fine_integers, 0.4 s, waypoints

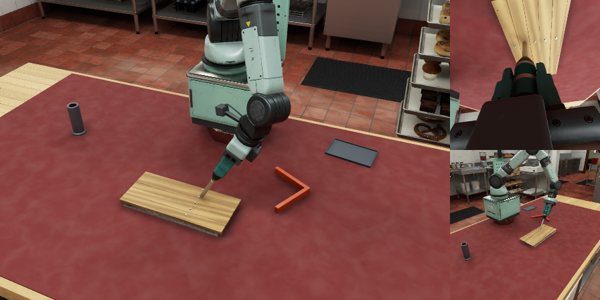R 387 124 152, -1 -48 -88, 100 -1 0, 32. Camera 1157 458 811, -74 -32 -59, -39 92 -1
38666,12381,15230,19530,19276,-5062,3217

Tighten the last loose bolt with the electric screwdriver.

37609,9756,18230,20799,20524,-3073,50
